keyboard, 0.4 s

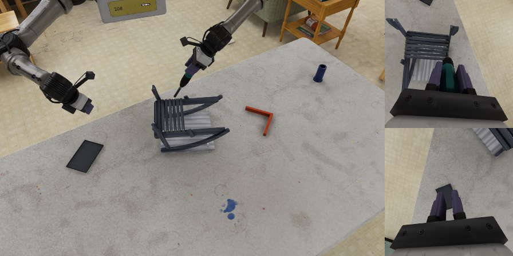R -413 805 773, 20 92 34, 86 0 -51, 16. L -24 767 946, -62 78 -2, 0 3 100, 30. Base. Camera 1064, -2 77 64, 100 2 0

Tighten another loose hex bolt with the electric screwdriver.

L> a42 r28 s4 i1 l17 x30
